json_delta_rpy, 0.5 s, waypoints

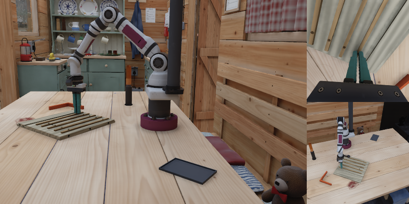R 385 -154 794, 0 0 -100, 94 -35 0, 5. Camera 188 1221 1149, -13 -97 -22, -99 12 2

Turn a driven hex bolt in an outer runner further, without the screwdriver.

{"arm": {"position": {"x": -0.1, "y": 0.0, "z": -7.8}, "rotation": {"roll": -0.1, "pitch": -0.3, "yaw": 1.8}, "grip": 0.00}}
